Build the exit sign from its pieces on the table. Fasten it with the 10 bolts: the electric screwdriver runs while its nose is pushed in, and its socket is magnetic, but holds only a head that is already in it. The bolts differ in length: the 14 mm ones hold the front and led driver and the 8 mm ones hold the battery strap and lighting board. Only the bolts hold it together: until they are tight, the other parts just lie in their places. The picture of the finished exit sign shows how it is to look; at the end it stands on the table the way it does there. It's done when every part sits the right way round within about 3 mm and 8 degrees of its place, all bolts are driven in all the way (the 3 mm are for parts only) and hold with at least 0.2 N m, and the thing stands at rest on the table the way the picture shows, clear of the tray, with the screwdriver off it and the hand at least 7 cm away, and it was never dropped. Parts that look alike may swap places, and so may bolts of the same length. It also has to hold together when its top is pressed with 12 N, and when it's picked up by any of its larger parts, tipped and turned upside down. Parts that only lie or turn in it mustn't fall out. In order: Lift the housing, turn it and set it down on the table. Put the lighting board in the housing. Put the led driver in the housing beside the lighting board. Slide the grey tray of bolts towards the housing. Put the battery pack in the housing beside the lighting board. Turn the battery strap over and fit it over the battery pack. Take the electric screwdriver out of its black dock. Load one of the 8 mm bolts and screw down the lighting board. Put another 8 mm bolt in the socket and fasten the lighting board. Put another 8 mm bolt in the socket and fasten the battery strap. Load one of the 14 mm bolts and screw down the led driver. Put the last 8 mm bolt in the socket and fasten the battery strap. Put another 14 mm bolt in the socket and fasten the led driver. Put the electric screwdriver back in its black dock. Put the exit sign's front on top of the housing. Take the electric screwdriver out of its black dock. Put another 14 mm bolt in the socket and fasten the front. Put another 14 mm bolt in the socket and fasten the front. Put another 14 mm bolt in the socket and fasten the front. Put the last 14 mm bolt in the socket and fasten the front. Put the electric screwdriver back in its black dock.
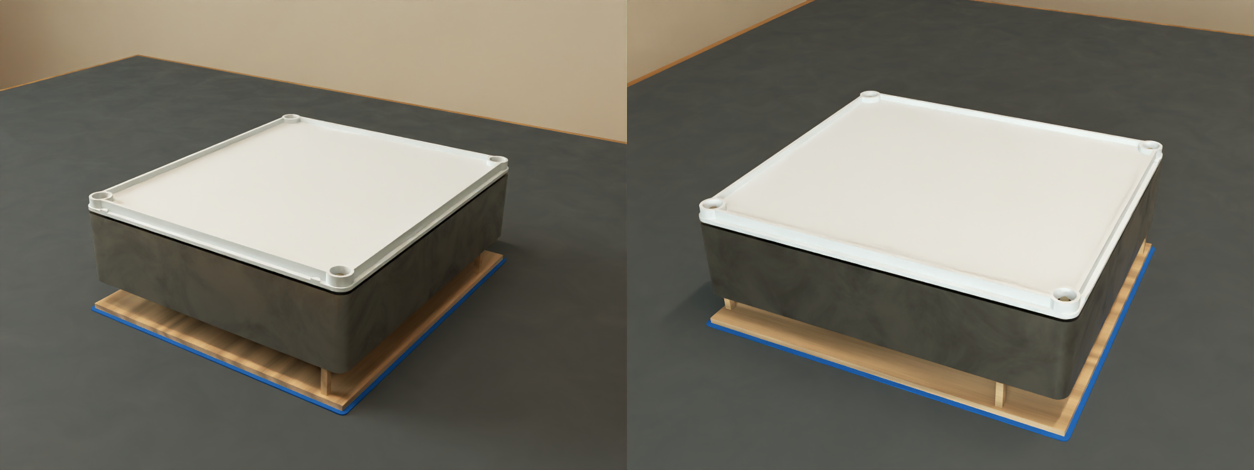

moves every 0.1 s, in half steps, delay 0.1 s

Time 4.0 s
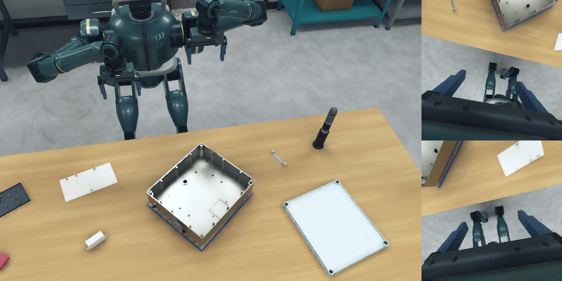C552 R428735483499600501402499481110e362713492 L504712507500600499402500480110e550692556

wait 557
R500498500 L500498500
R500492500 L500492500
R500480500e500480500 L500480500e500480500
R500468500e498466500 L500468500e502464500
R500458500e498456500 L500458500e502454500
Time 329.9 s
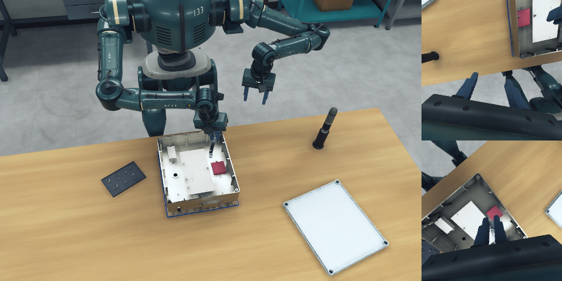C552 R515759456521598506595481476012e429707457 L550742487500600499403500522059e607701535

R510536505493466515500
R510544505493468513500
R510558505493470513500
R508570505493474511500 L500500500
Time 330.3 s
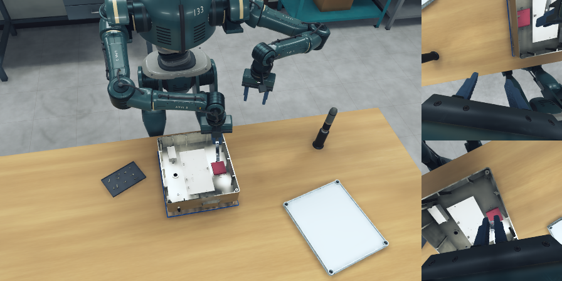C552 R517766457509600504600491501012e437707458 L550742487500600499403500522059e607701535

R506574503495480508500
R504574502498488504500
R502570500498496502500
R500562502
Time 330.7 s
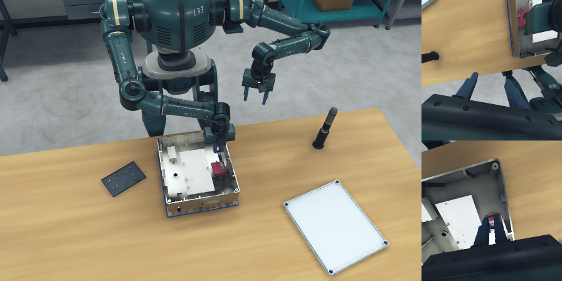C552 R518781458501600501598499519012e444713462 L551742487500600499403500522059e607701535

R498546500
R500528502
R500512500
hold
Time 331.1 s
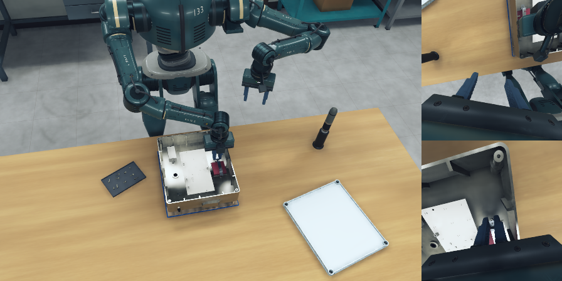C552 R518793458501600500598500519012e446718465 L550742487500600499403500522059e607701535

hold
hold
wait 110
R500504500
R498508498
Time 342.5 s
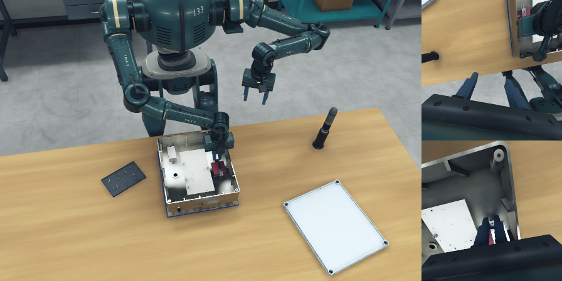C552 R518793458501600500598499519012e445718465 L551742487500600499403500522059e607701535

R496510498
R498510500
R500508500
R500508500
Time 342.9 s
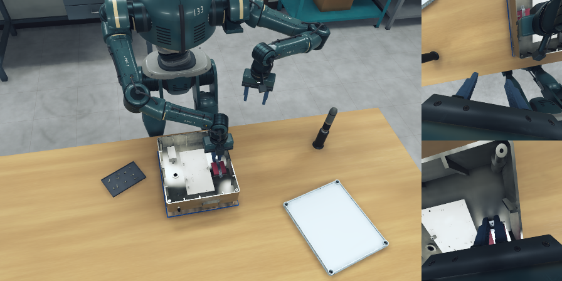C552 R517795458501600500598499519012e445719465 L551742487500600499403500522059e607701535

hold
R500500500
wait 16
R498500500
hold
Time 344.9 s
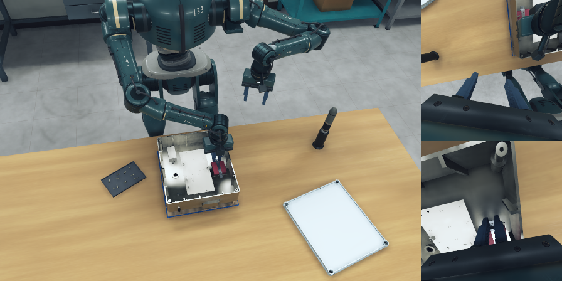C552 R517796458501600500598499519012e446719465 L551742487500600499403500522059e607701535

R498500500
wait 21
R502500498
hold
hold
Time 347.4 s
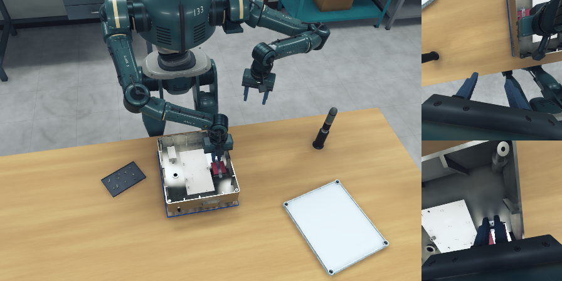C552 R517796457501600500598499519012e445719465 L550742487500600499403500522059e607701535

hold
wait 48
R500498500500500502514
R500498500500500502505
R500500500
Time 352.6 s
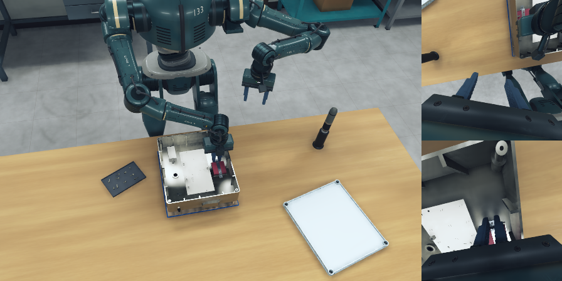C552 R517795457500600500598500519017e446719465 L550742487500600499403500522059e607701535

hold
hold
R500490500
R500474500
R500450500
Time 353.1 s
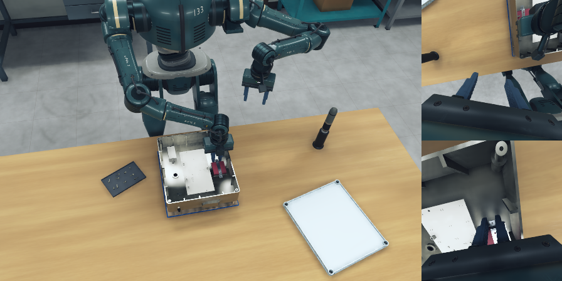C552 R517796457500600500598500519017e446719465 L550742487500600499403500522059e607701535

R500428502500500498504
R494412501500504500500
R486406501500512500515
R470420501500528500500
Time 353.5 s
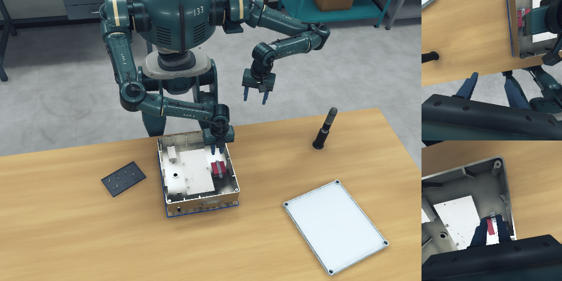C552 R517781458500600499598500518021e443713461 L551742487500600499403500522059e607701536

R452442501500546502520e450474479
R439460504502560502500
R437472506502564500514
R435476504500564500500
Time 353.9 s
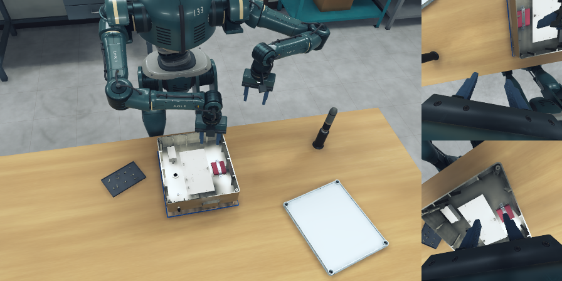C552 R508767458500600499599500488049e433707457 L551742487500600499403500522059e607701535

R433478504500564502500
R435476506502566502500
R437478508502566502500
R435478506500566500500
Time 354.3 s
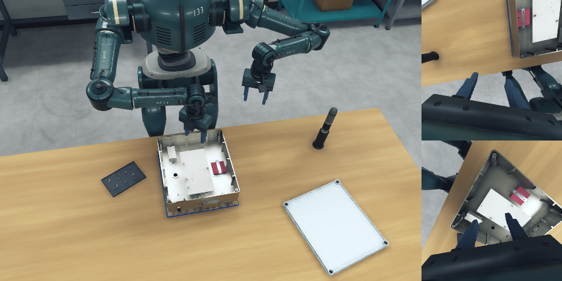C552 R496763459500600499586500449058e419707456 L550742487500600499403500522059e607701535

R433478506500566500505e435492508
R433478506502566502500
R435476506502564502497
R435476506500564500500
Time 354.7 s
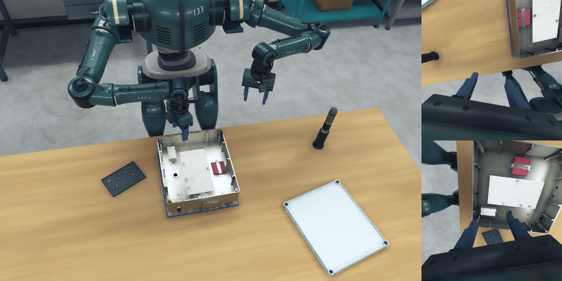C552 R480757460499600500547500412063e405706458 L550742487500600499403500522059e607701536

R433476506500566500500
R435478506500566500500
R437478506502564502500
R435476506502564502500
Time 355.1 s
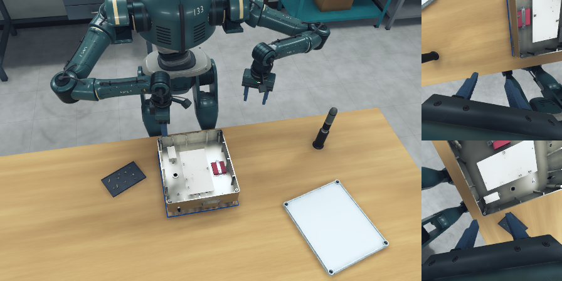C552 R466752461500600500500500400060e391705462 L550742487500600499403500522059e607701536

R435474506500566500500
R433474508500566500500
R433476510500564500500e438476538
R439480508500560502500
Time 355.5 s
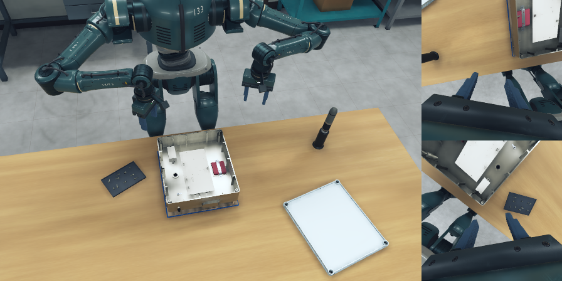C552 R452747462500600500454500411060e377702469 L550742487500600499403500522059e607701536

R445482507502554500500
R457484504502542500500
R470490503500528500500
R486494501500514502500
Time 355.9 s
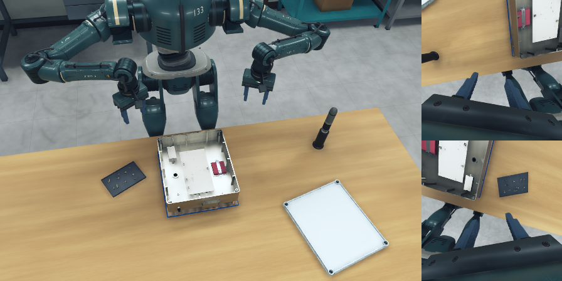C552 R440743464500600501423500436060e367698477 L550742487500600499403500522059e607701535

hold
R500500500
hold
hold
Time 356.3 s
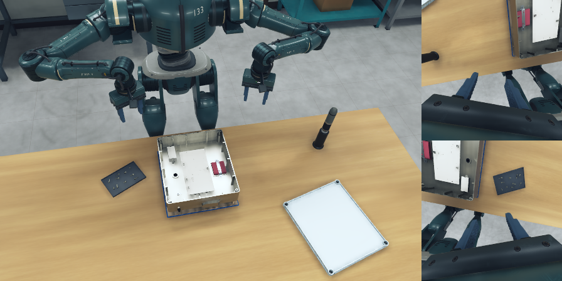C552 R438742464499600501420500441060e365698478 L551742487500600499403500522059e607701535

hold
L502500500500500500506
L514500499
L530500499
L557500497500502500500
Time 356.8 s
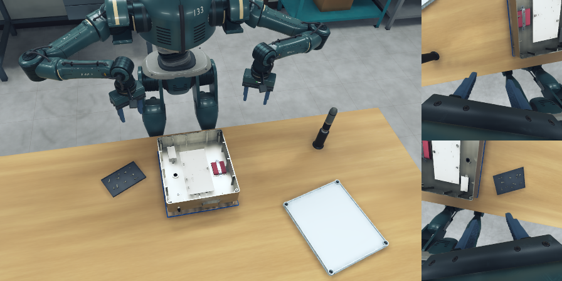C552 R438742464499600501420500440060e365698478 L551742487500600499403500523065e607701536

L579500497500504500503
L591502498
L595502497500502500500
L597502497500504500500
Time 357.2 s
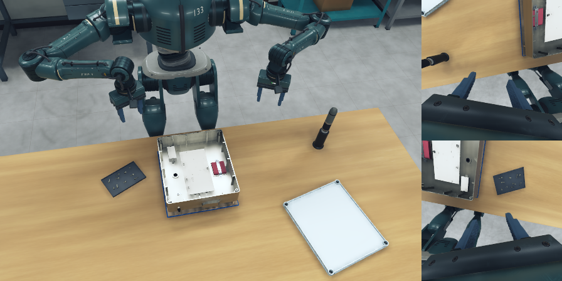C552 R438742464499600501420500440060e365698478 L567742487500600499403500524068e610696548

L599502499
L599502499
L597502499500504498505
L597504499
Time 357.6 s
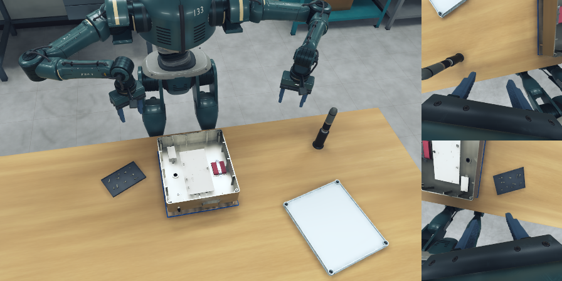C552 R438742464499600501420500440060e365698478 L587742486500600500403500526068e611691558

L597504497498504500497
L599502497
L597502499500502498500
L588502500500502498500
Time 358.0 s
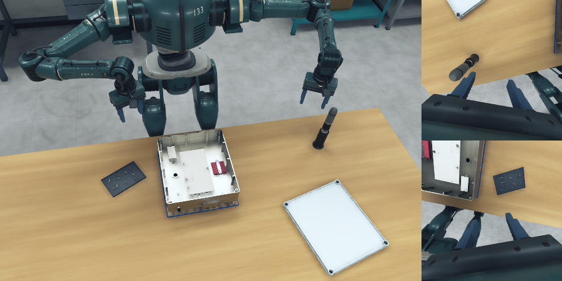C552 R438742464499600501420500440060e365698478 L608743486500600499404500529070e610689562

L579500497500504498500
L560500498
L540500498
L522500500
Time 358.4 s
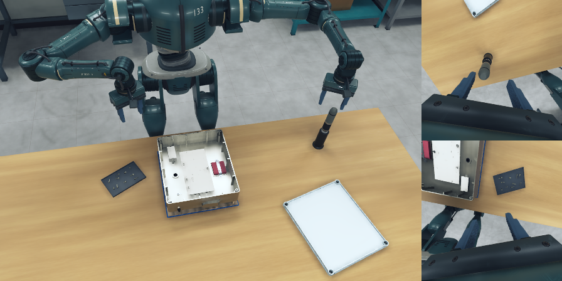C552 R438742464499600501420500440060e365698478 L625743486500600500405500531070e611690560

L508500499500500500500
hold
hold
hold
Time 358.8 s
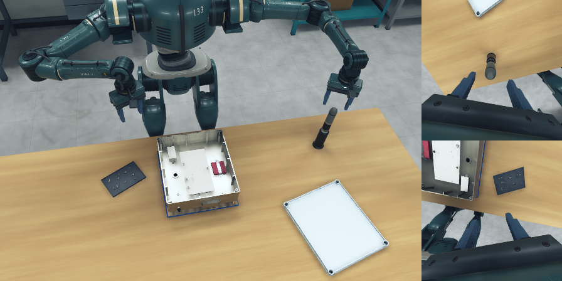C552 R438742464499600501420500440060e365698478 L628743485500600500405500531070e611691559

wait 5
L500502502500500500489
L502516502
L502532500500500500485
L502546498
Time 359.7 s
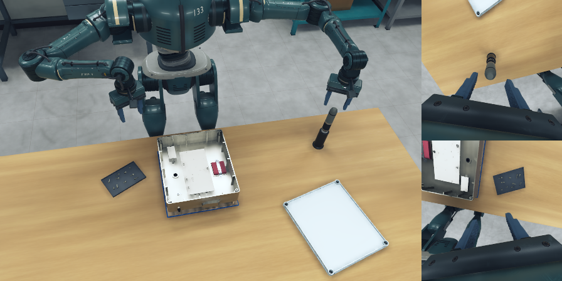C552 R438742464499600501420500440060e365698478 L628745486500600500405500531058e611691559

L502552498500502500494
L500554500
L500554500
L500548500
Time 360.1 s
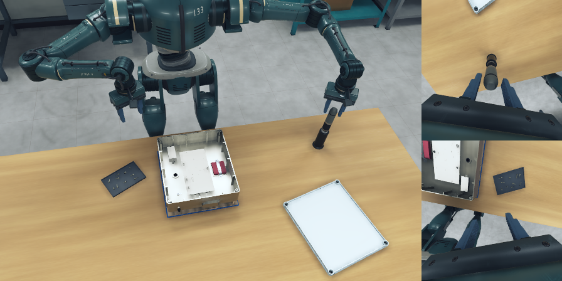C552 R438742464499600501420500440060e365698478 L628754485500600500405500532044e611693558

L500542500
L500534498
L500526498498500500503
L500514500
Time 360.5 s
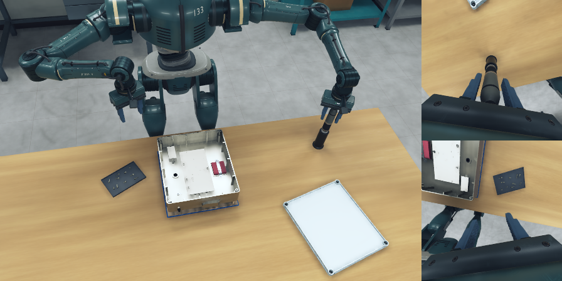C552 R438742464499600501420500440060e365698478 L628764485500600500405500532044e610695557

L502504502500498498496
hold
L500500500500500500460
L498500500500502502460
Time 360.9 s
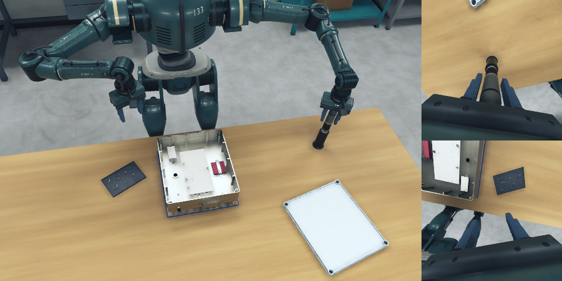C552 R438742464499600501420500440060e365698478 L628766485501600499405501531042e610695557

L500500500500500500467
hold
hold
hold
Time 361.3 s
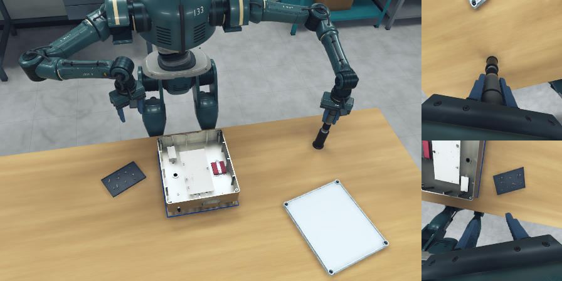C552 R438742464499600501420500440060e365698478 L628766485501600499405501531030e610695557

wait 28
L500488500
L500472500
L500446502
L500426500
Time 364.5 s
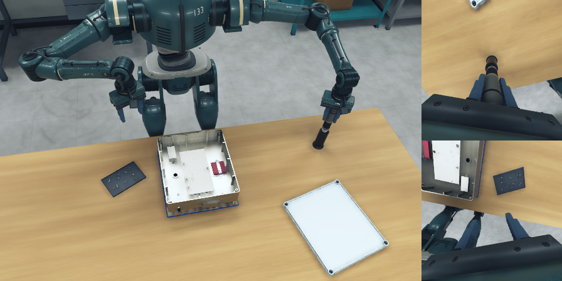C552 R438742464499600501420500440060e365698478 L628763485501600500405501531030e610695557

L500412500
L498404498
L498402498
L494404497e501486492
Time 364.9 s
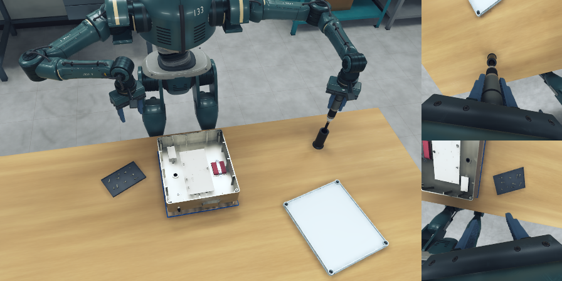C552 R438742464499600501420500440060e365698478 L628744485501600499405501531030e611691559

L469428487
L436456474
L415480468
L409490467
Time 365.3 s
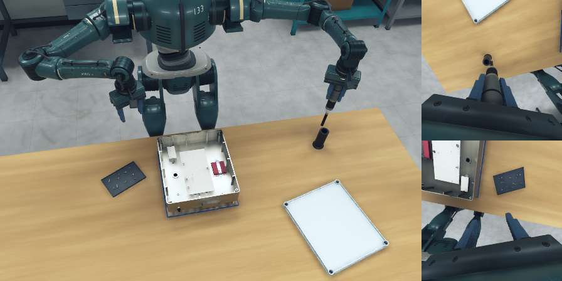C552 R438742464499600501420500440060e365697479 L619731482501600499405501531030e611690556

L409496467e499510466
L409498465
L409498465
L407496467
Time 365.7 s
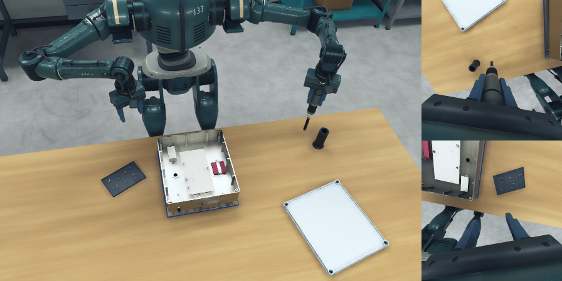C552 R438742464499600501420500440060e365697479 L602730476501600499405501531030e610693549

L407496465
L407496465e486514436
L407498463e484504434
L407496463e480496432
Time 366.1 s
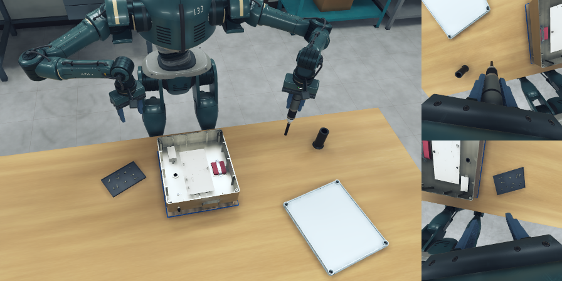C552 R438742464499600501420500440060e365697479 L580730467501600499405501531030e608697536

L407496465e478486434
L409496467e476480433
Re498500502 L409496467e470480433
L409494467
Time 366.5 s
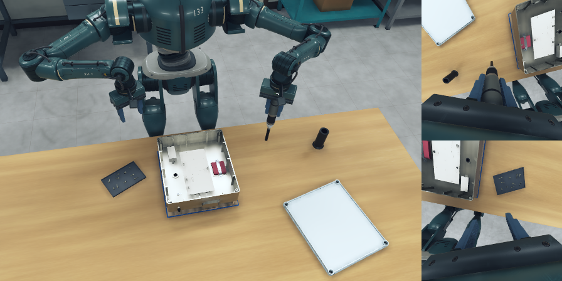C552 R438742464499600501420500440060e365698478 L560730460501600499405501531030e603694521

L407492467e460476432
L407498467
L407492463e448484433
L407494465
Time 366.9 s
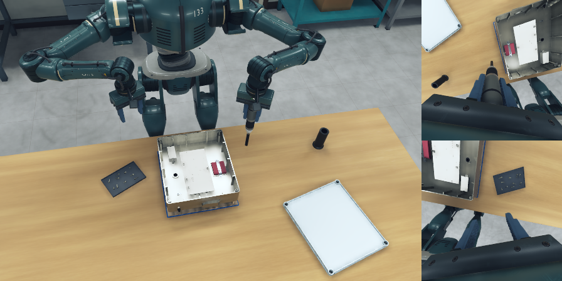C552 R438742464499600501420500440060e365699478 L543729454501600499405501531030e594691506

L409494467
L408496469
L414494470
L424494475
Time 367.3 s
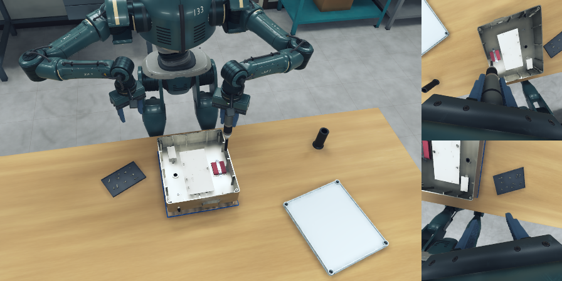C552 R438742464499600501420500440060e365698478 L521728446501600499405501531030e580690493

L444494481
L465496487
L482498494
L494498499
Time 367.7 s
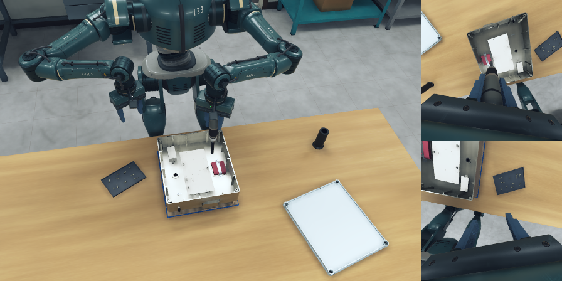C552 R438742464499600501420500440060e365698478 L510727442501600499405501531030e570689486

hold
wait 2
B500499500
L500498500 B500494500
B500488500
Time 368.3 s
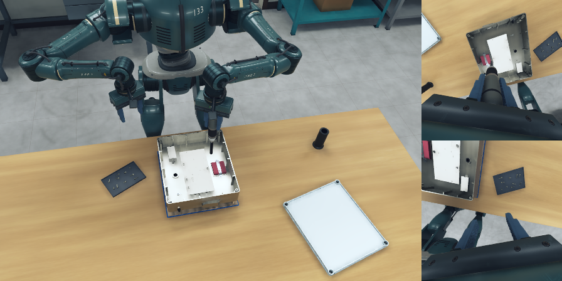C552 R438742464499600501420500440060e365698478 L510727442500600499405501531030e569689486

B500481500
B500475499
B500470499
B500467499
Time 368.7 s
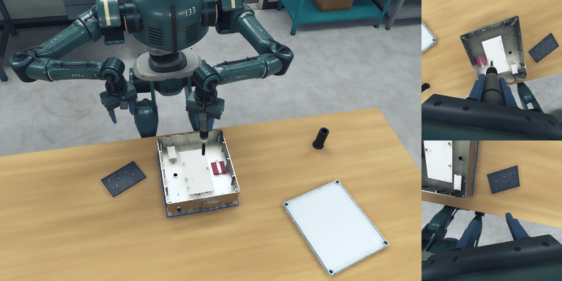C552 R429742462499600501420499441060e358698477 L501727440500600499405501531030e562689484

B500465500
B500465499
B500467499
B500470499
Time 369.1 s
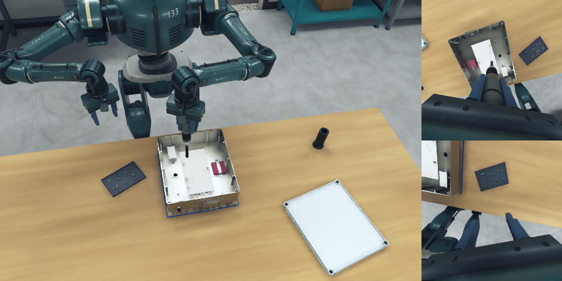C552 R414742459499600501419500441060e344698474 L486727437500600499405501531030e548689481

B500473500
B500478500
B501485500
B501492500
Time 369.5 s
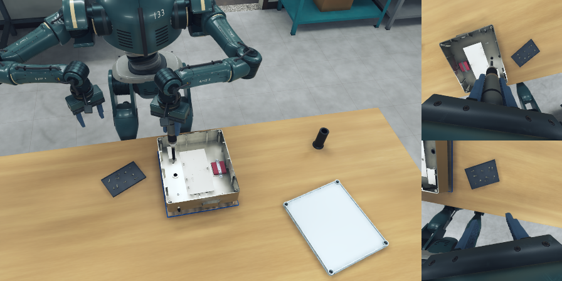C552 R404742457499600501419500441060e332698472 L475727435501600499405501531030e536689479

R502498500500500500500
hold
hold
hold
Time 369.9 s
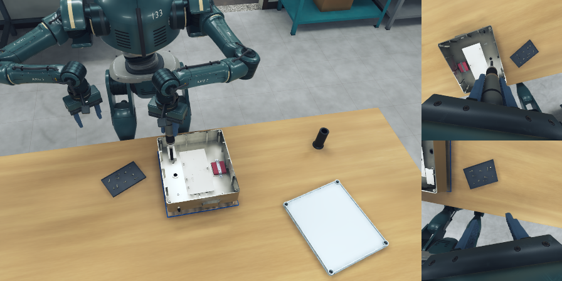C552 R403742457499600501419500441060e330698472 L475727435500600499405501531030e534689478

hold
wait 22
R502502500500500500489
R508514499
R516528496500498500478
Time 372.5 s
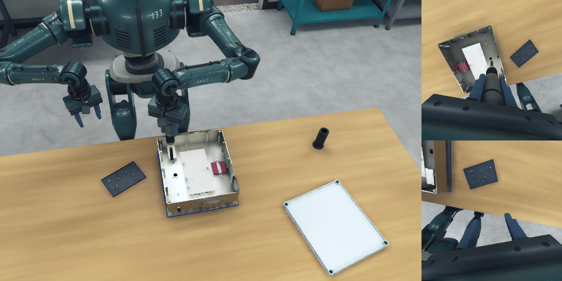C552 R403742457499600501419500441056e330698472 L475727435500600499405501531030e534689478

R523538492
R527544492500498500479
R529550491500498500500
R533556489498498500485
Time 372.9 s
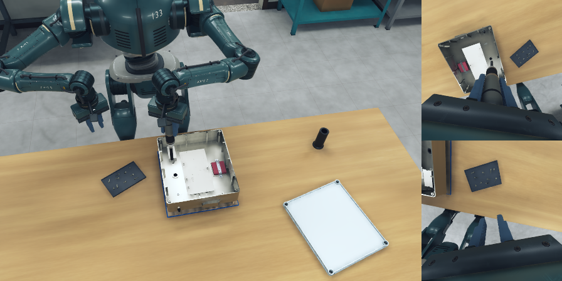C552 R407749456499600501420500440025e334702469 L475727435500600499405501531030e534689478

R542566486498496500500
R546576484500496500500
R546584484500496498500
R546586484
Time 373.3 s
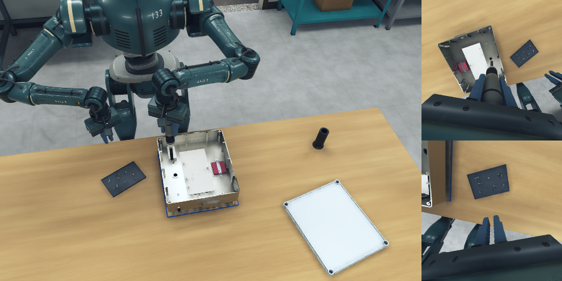C552 R416763453499600501422499438010e342710465 L475727435500600499405501531030e534689478

R546586484498496500500
R546584484498496500500e551536489
R545584486498496500500
R542580486500496500500
